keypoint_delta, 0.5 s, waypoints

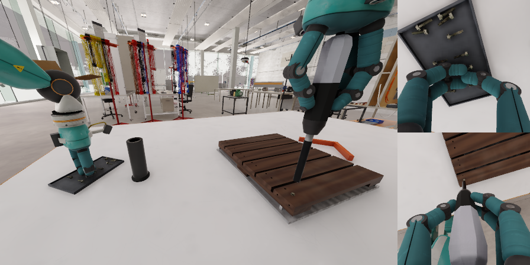R 181 22 204, 3 100 0, 100 -3 7, 18, tips 0 -17 144, 12 19 146, -12 18 146. L -313 240 315, 0 100 0, 75 0 -66, 0, tips 0 5 128, 12 -4 130, -12 -2 129. Base. Head -4 20. Camera 246, 0 34 94, 100 0 0

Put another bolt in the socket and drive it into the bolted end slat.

R500499500515500501486501499t500527486i500477491m500477491 L500477500504500498497500504t500493495i500507497m500505497 E501500
